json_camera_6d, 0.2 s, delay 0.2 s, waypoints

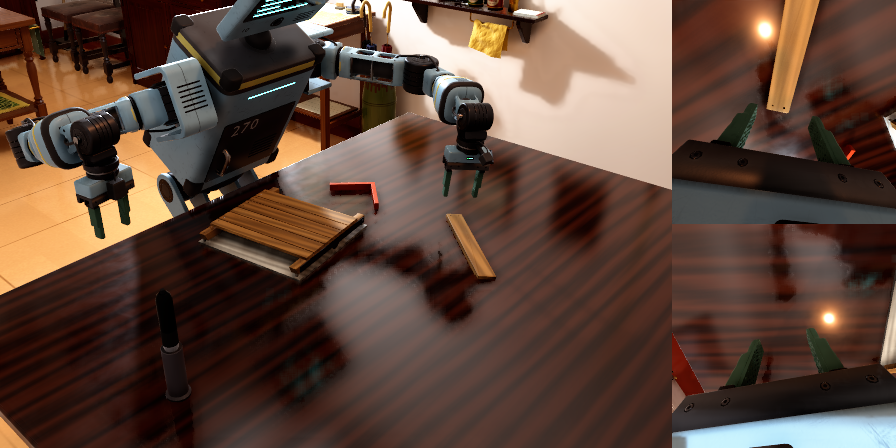R -470 3 1442, 0 87 50, 54 -42 73, 58. L 325 -85 1796, -9 86 49, -99 -2 -13, 69. Base. Camera 920, 0 -87 -50
{"right": {"position": [-0.470, 0.003, 1.442], "rotation": [-0.842, -0.267, 0.468, 0.539, -0.418, 0.731], "gripper": 0.058}, "left": {"position": [0.325, -0.085, 1.796], "rotation": [0.104, 0.502, -0.858, -0.991, -0.024, -0.135], "gripper": 0.069}, "base": [0.000, 0.000, 0.000]}

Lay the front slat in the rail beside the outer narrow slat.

{"right": {"position": [-0.470, 0.003, 1.443], "rotation": [-0.845, -0.268, 0.462, 0.535, -0.432, 0.727], "gripper": 0.058}, "left": {"position": [0.331, -0.068, 1.784], "rotation": [0.105, 0.498, -0.861, -0.991, -0.021, -0.133], "gripper": 0.065}, "base": [0.000, 0.000, 0.000]}
